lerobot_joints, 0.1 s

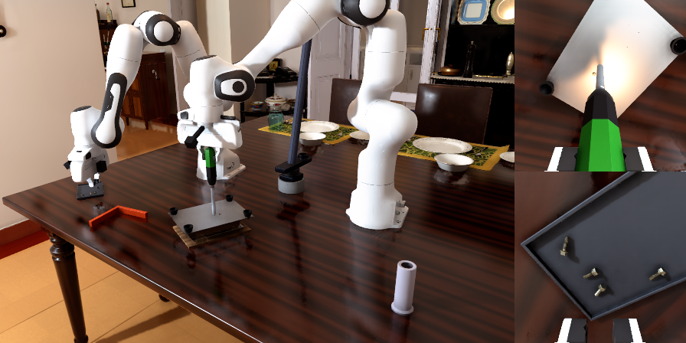R joints -9 22 -16 141 18 19 -159, 477 -580 52, 0 0 -100, -88 -48 0, 17. L joints 31 0 15 133 -2 47 60, 415 -5 244, 2 1 -100, 23 -97 -1, 28. Camera 1250 854 632, -73 -59 -35, -63 78 -2
{"right_j1.pos": -9.1, "right_j2.pos": 21.7, "right_j3.pos": -15.6, "right_j4.pos": 141.2, "right_j5.pos": 17.7, "right_j6.pos": 18.6, "right_j7.pos": -159.1, "right_grip.pos": 21, "left_j1.pos": 30.9, "left_j2.pos": -0.3, "left_j3.pos": 15.3, "left_j4.pos": 133.0, "left_j5.pos": -1.7, "left_j6.pos": 46.7, "left_j7.pos": 60.4, "left_grip.pos": 35}

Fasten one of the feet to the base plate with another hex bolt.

{"right_j1.pos": -8.3, "right_j2.pos": 23.1, "right_j3.pos": -15.8, "right_j4.pos": 141.0, "right_j5.pos": 20.1, "right_j6.pos": 17.7, "right_j7.pos": -153.7, "right_grip.pos": 15, "left_j1.pos": 30.9, "left_j2.pos": 0.0, "left_j3.pos": 15.3, "left_j4.pos": 133.2, "left_j5.pos": -1.8, "left_j6.pos": 46.3, "left_j7.pos": 60.5, "left_grip.pos": 0}
